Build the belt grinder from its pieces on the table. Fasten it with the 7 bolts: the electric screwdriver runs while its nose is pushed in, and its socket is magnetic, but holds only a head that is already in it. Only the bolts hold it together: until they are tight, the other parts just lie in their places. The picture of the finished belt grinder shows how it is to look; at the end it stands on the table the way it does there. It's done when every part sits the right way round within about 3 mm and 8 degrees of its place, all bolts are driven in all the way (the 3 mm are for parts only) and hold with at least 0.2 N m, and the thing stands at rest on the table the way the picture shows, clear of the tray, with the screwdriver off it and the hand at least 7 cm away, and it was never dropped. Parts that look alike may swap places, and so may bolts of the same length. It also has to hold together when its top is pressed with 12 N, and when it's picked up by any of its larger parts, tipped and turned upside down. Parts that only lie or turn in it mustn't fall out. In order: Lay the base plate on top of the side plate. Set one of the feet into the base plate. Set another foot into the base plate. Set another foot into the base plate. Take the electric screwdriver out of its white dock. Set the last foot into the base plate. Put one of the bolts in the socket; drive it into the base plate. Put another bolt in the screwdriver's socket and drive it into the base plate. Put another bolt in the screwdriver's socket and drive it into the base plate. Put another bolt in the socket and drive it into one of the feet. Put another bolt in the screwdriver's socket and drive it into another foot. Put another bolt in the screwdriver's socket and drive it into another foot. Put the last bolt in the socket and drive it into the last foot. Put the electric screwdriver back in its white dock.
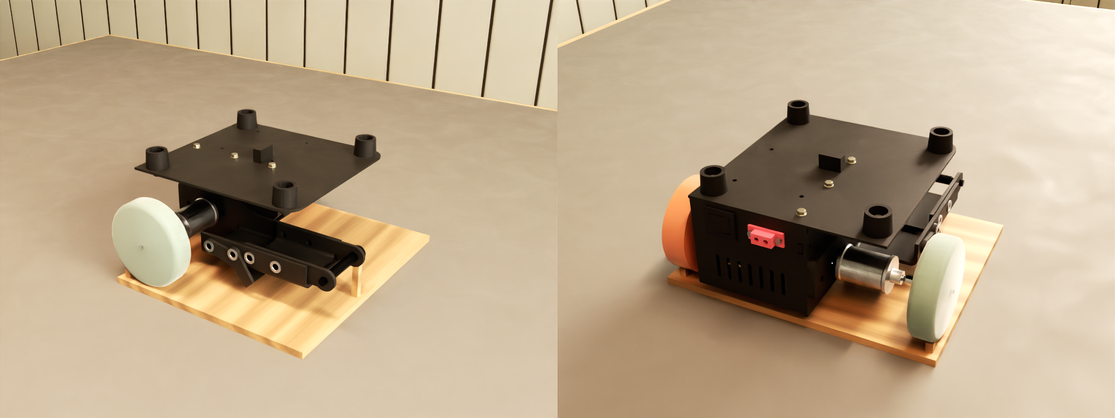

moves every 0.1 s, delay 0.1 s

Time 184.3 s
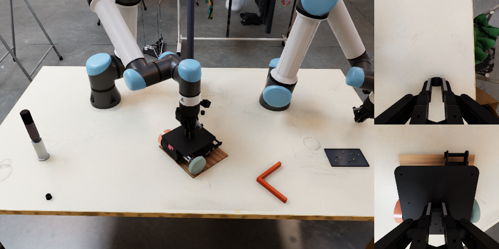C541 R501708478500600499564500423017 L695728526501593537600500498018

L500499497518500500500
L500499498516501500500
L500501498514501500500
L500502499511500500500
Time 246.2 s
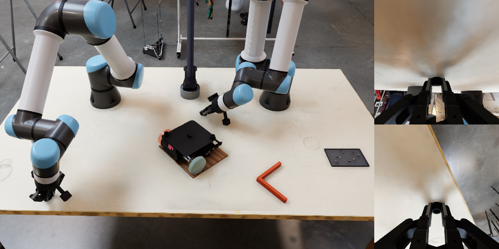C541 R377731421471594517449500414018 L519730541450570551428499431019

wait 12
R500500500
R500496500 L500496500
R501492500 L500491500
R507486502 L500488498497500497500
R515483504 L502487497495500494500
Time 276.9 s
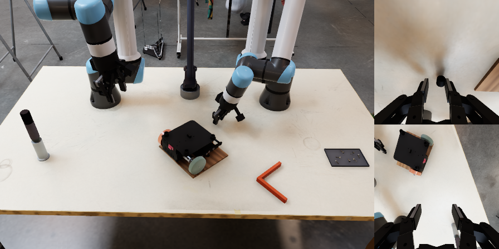C541 R440650462513599502457508410060 L535728525475594524428499430033

R452499507496498491500
R452500506496498491500
R452500506496498491500
R451499507496498491500
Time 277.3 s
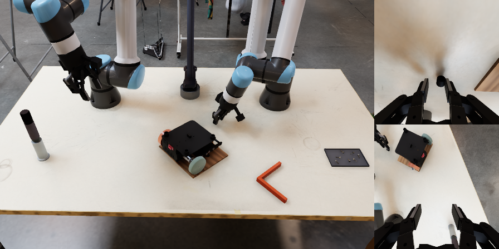C541 R419650465528596496462508408060 L535728525475594524428499430033

R451500507496499491500
R452500506496499491500
R450500506496498491500
R451500506496498491500
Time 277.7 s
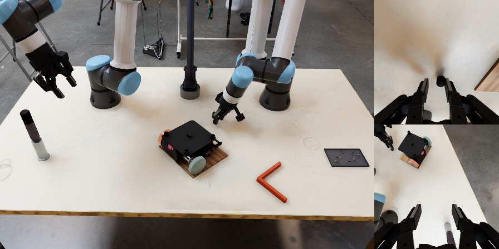C541 R397649468542590490465507407060 L535728525475594524428499430033

R451501506496498491500
R451500506496498491500
R451499506496498491500
R451500507496498490500
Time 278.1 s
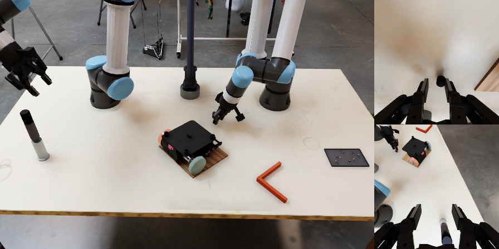C541 R376649471555582485468504405060 L535728525475594524428499430033

R451500507496498490500
R452500506496498490500
R451501506496498491500
R455504506496499491500
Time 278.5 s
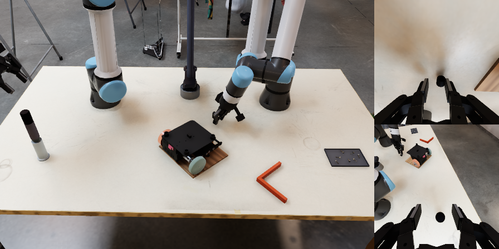C541 R354649474567572481471502404060 L535728525475594524428499430033

R464512505497499492500
R474524503498499495500
R485536501499499497500
R495545501
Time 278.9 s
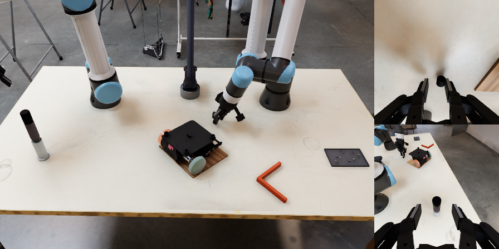C541 R339656476573565479472500404060 L535728525475594524428499430033

R500548500
R501548500
R502542499
R503534499
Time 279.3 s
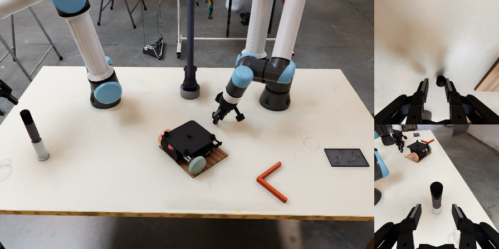C541 R339677476575563479473500404060 L535728525476594524428499430033

R505523499
R506513498
R505506498
R503503499
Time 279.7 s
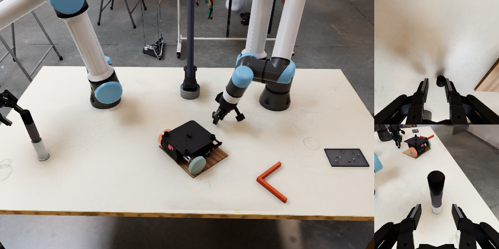C541 R341686476574564479473500404060 L535728525476594524428499430033

hold
hold
R500500500
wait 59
R503502499
